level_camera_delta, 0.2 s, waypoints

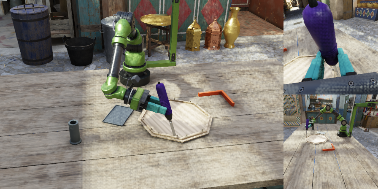R 89 613 968, 95 22 -23, -23 -3 -97, 33. Camera 1527, 0 50 87, 100 -1 0

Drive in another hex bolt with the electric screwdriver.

R505501507500500500467
